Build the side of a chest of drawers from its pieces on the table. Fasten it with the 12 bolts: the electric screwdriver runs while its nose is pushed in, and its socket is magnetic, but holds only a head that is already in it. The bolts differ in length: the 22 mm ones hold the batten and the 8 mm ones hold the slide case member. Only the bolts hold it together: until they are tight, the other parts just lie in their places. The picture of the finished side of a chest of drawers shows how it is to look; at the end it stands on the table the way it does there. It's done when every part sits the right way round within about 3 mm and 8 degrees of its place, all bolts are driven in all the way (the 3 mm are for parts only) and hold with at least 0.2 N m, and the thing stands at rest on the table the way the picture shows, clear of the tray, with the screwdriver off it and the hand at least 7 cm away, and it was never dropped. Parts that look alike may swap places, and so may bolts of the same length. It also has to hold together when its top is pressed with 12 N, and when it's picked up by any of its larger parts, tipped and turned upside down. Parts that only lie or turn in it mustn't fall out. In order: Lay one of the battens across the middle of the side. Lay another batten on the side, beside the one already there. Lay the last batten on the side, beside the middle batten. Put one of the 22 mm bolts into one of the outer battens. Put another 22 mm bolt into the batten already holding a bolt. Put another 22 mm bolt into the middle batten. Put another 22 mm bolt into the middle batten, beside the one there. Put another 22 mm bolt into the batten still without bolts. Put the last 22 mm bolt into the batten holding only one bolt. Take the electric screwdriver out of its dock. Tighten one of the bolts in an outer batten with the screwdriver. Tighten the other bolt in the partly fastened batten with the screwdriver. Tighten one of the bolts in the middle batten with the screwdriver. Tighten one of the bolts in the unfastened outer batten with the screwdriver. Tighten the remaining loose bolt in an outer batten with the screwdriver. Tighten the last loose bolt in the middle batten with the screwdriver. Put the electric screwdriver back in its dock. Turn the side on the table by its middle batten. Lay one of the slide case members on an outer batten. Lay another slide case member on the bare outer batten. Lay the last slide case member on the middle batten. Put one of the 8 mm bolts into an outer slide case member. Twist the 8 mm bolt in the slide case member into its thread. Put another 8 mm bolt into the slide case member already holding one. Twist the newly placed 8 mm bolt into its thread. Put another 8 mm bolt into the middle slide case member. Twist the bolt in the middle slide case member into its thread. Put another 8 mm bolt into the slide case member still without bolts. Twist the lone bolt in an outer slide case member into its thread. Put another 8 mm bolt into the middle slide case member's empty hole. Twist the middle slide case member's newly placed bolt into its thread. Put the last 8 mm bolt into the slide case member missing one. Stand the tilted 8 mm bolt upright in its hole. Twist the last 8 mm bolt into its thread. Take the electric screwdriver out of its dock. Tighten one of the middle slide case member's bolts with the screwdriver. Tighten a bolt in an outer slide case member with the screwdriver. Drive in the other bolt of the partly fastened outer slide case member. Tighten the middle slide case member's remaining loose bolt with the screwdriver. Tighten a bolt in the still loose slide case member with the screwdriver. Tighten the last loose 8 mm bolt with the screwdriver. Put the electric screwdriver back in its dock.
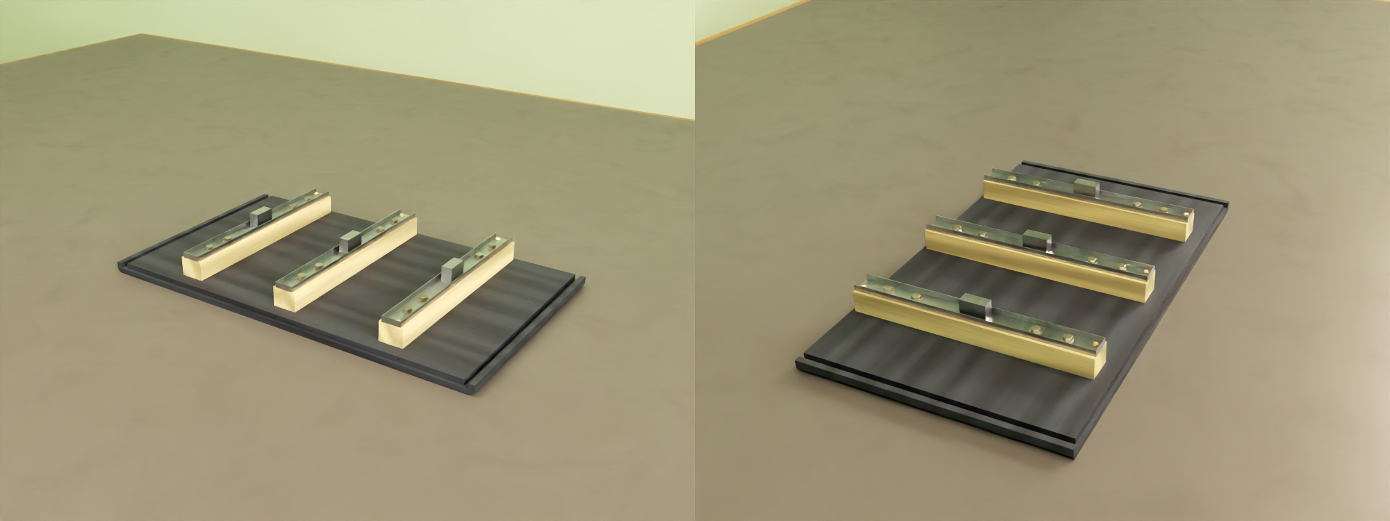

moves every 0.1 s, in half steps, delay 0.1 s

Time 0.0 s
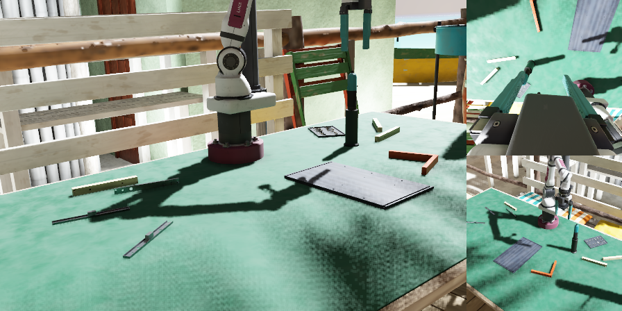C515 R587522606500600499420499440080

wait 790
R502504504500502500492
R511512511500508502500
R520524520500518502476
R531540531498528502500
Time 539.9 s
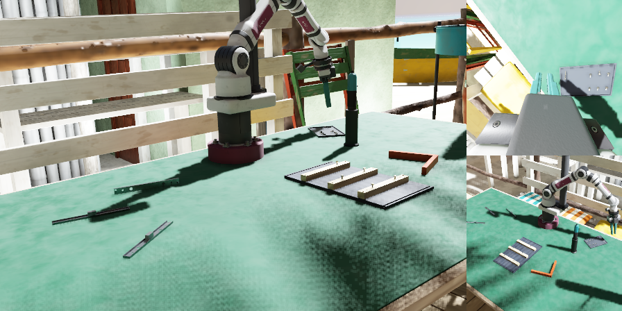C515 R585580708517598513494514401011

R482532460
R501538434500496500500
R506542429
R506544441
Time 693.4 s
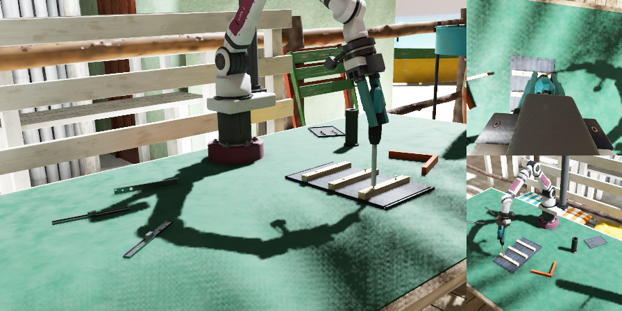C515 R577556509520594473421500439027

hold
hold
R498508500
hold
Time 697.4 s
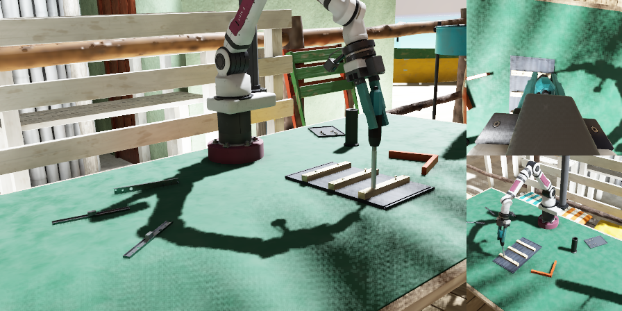C515 R577557508521594473421500439027

hold
hold
hold
hold
hold
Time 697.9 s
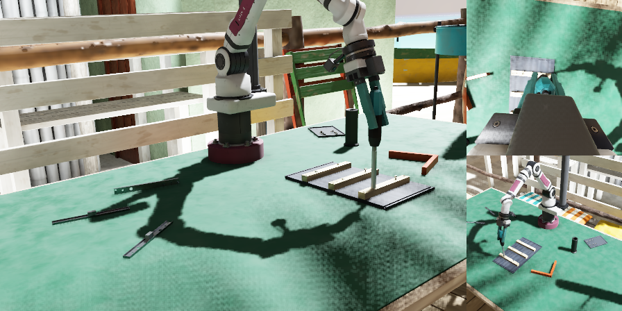C515 R577557508521594473421500439027

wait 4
R498508500
R496508500
hold
hold
hold
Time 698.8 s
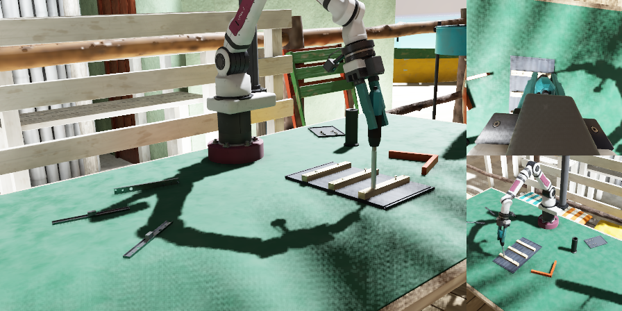C515 R577557508521594473421500439027

R498508502
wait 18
R496508500
R494510501
hold
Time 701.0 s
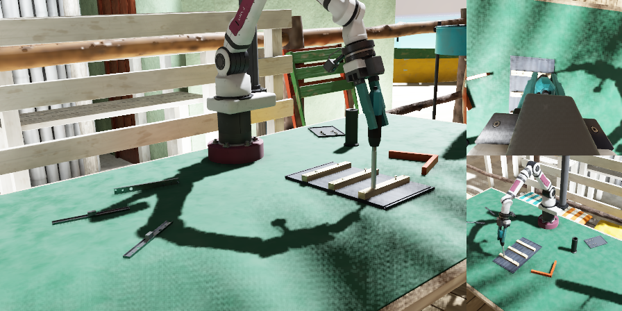C515 R577557509521594473421500439027

hold
hold
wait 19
R494508503
R494510503
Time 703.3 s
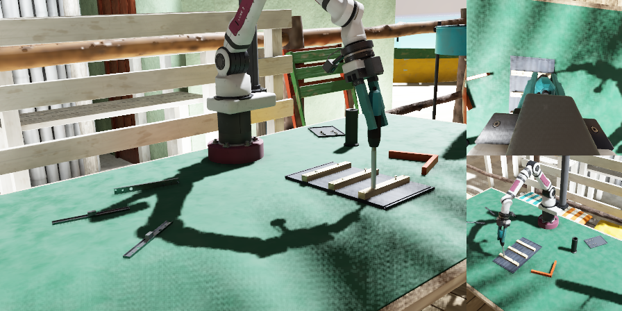C515 R577558509522594473421501439027

hold
hold
hold
hold
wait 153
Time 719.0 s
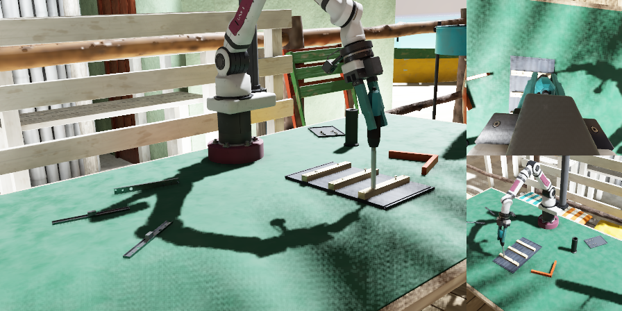C515 R577558509522594473421501439027

hold
hold
hold
hold
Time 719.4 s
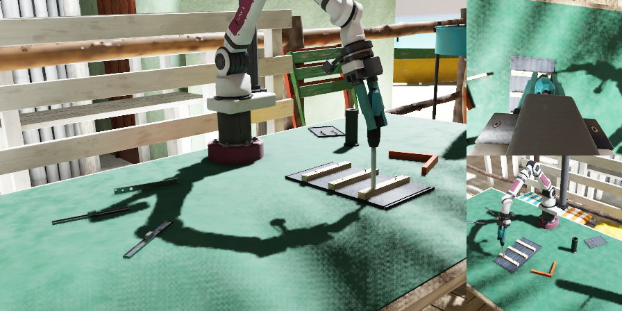C515 R577558509522594473421501439027

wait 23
R498506500
R500502500
R502500500
R502498500
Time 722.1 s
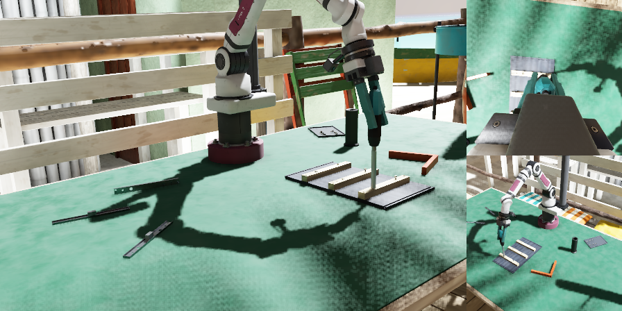C515 R577557508521594473420500439027

R502500500
R500498500
R500498500
hold
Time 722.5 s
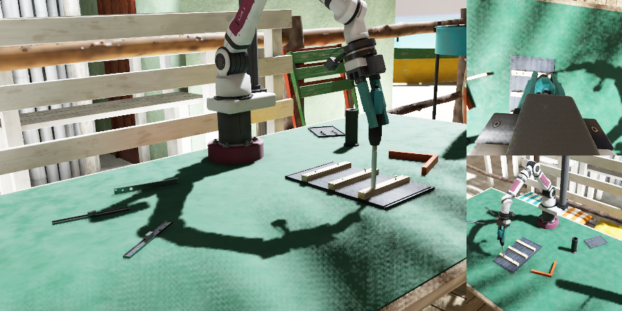C515 R577557508520594473421500439027

R500500500
R500502500
R500506500
R500508500
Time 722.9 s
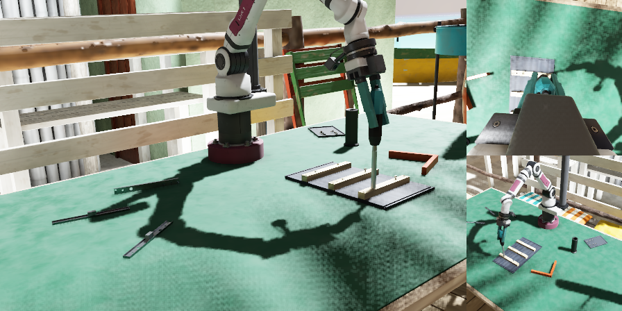C515 R577557508520594473421499439027

R500508500
R500508500
R498508500
R498508500
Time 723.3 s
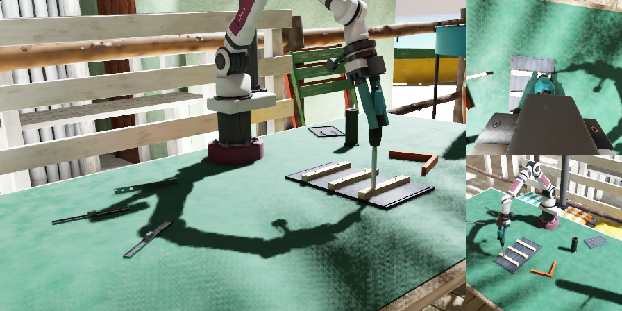C515 R577557508520594473421499439027

hold
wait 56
R502504502
R506498503498500504500
R511498507495500507500
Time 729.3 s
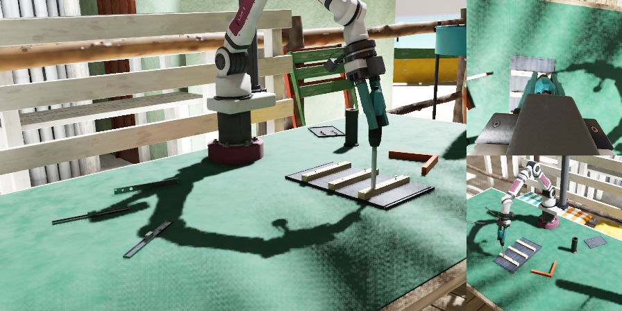C515 R577557509520594473421499439027

R513502511493500509500
R518502514491500511500
R524504518490500515500
R528504519488500515500
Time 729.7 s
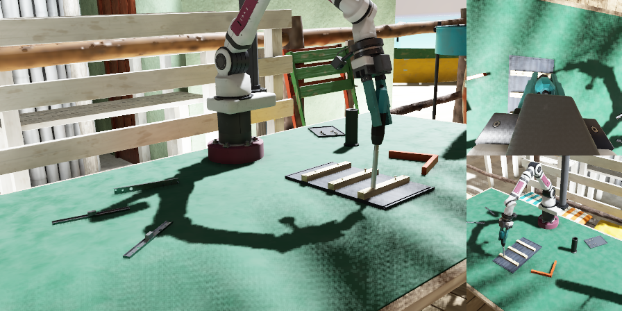C515 R580557510513594469421491440026

R530506521488498515500
R530506521488498515500
R528506519488498515500
R524508518487500513500
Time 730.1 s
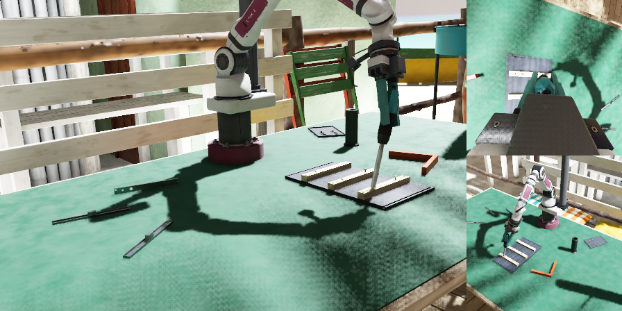C515 R586558514498590457424471442027

R520508514489500513500
R517506510493498511500
R513504509495498507500
R507502505496500502500
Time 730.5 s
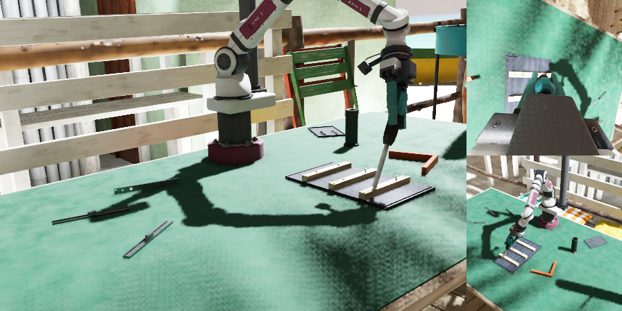C515 R590559517488585449428458445027

hold
R500500500
hold
hold
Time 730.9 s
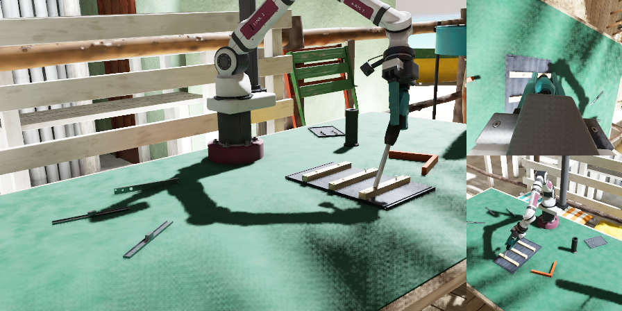C515 R591560518487584448428456446027

R500500500
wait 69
R502498500
R504488504502498498500
R505476506506498495500
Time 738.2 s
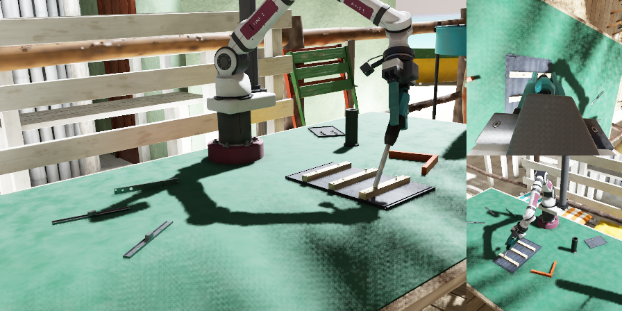C515 R591560518487584448428456446027

R506468503515496486500
R510466501522492478500
R510468501527488473500
R510474503527486469500
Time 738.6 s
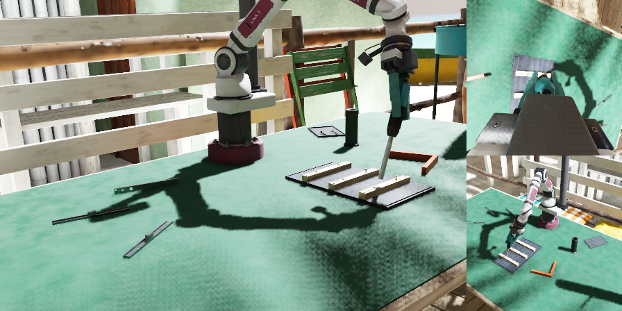C515 R592554519497590457427469439026

R511482505523486469500
R509490505518488476500
R506502503512492485500
R502510502507498491500
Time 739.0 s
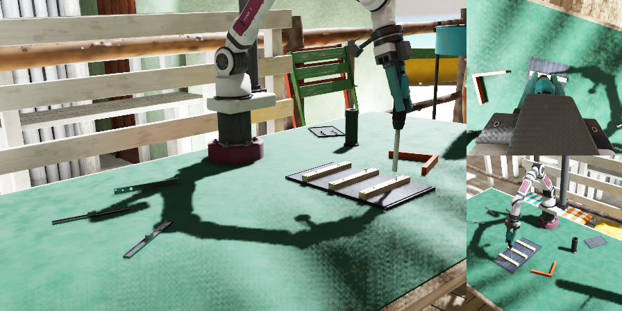C515 R594551520518594472429493430027

R500508500
hold
hold
hold
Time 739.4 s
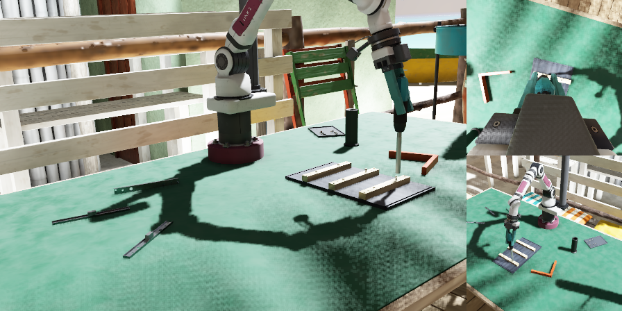C515 R595552520524594477430500428027

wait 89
R500500502
R499506506
R497508506
R498508504
R500508502
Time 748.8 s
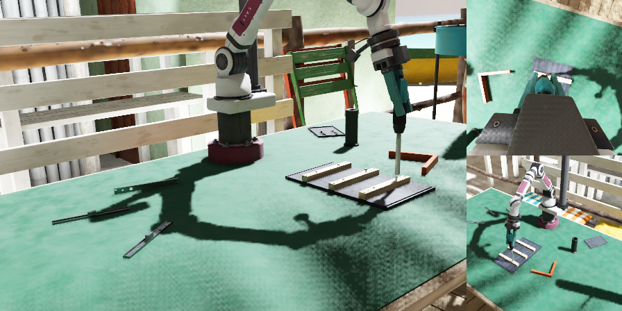C515 R595554521524594477430500428027

R500508500
hold
hold
R500504500
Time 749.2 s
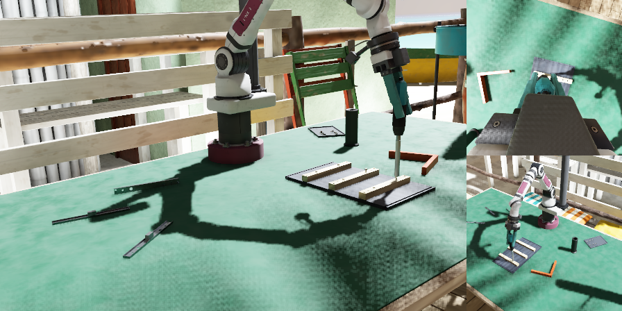C515 R595555521524594477430500428027

hold
hold
hold
hold
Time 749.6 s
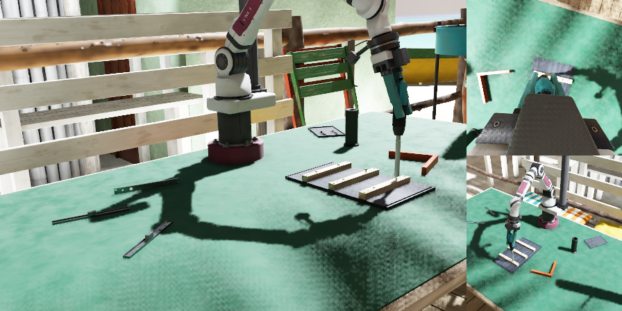C515 R595555521524594477430500428027

hold
hold
hold
hold
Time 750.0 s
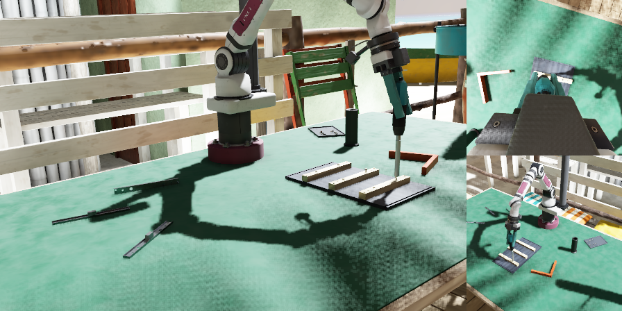C515 R595555521524594477430500428027

hold
hold
hold
hold
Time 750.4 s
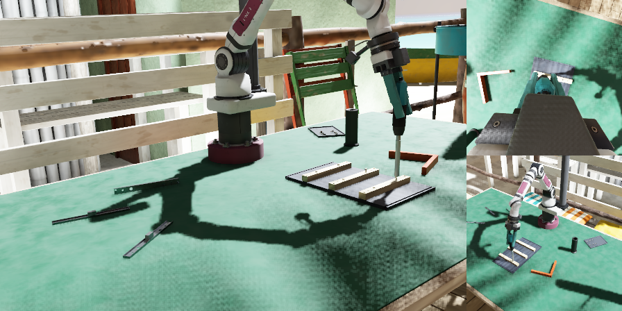C515 R595555521524594477430500428027

hold
hold
hold
hold
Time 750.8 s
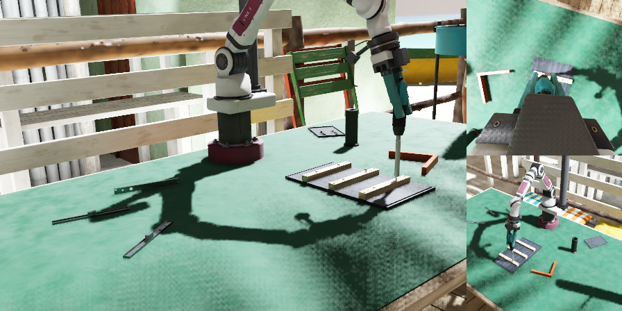C515 R595555521524594477430500428027

R500506500
R500508502
R500510502
R500510500
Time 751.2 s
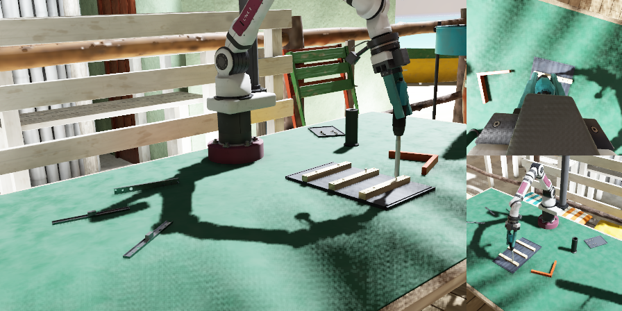C515 R595555521524594477430500428027

R500510500
R500512502
hold
hold
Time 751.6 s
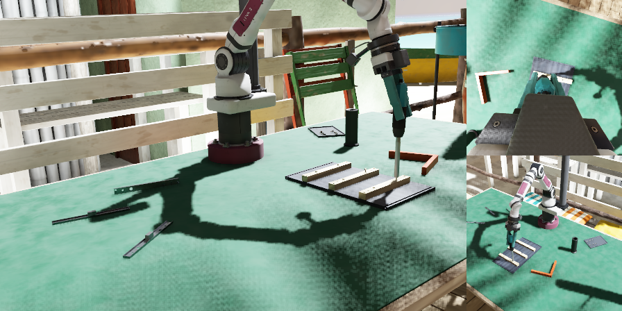C515 R595556521523594476430499428027

hold
hold
hold
hold
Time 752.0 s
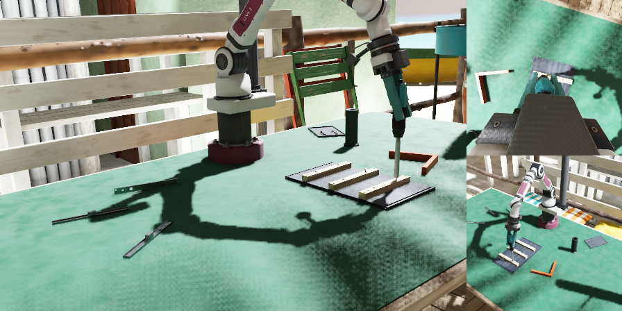C515 R595556521524594476430499428027

R500508502
hold
R502508502
hold
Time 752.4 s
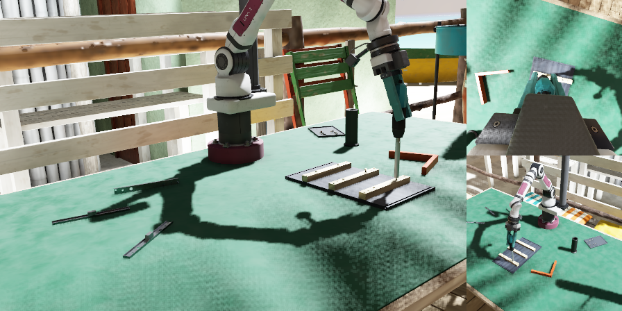C515 R595556521524594476430499428027

hold
hold
hold
hold
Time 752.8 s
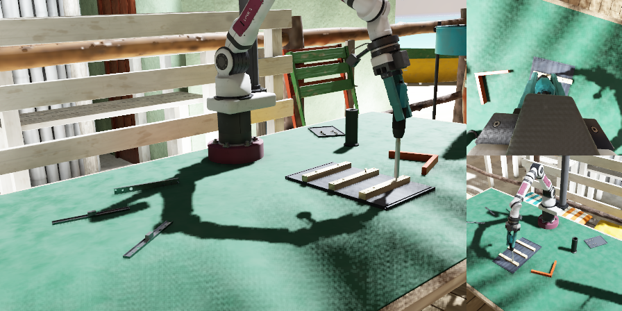C515 R595556521523594476430499428027

hold
R500508500
hold
hold
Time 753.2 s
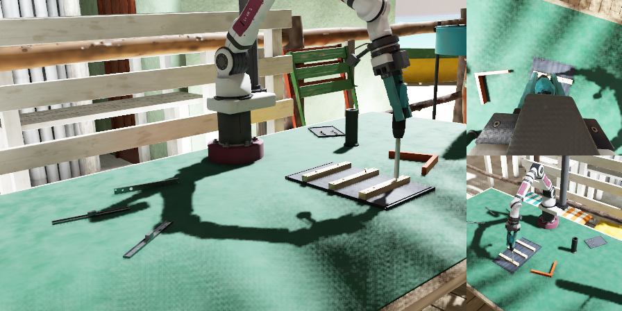C515 R595556521523594476430499428027

hold
hold
hold
hold
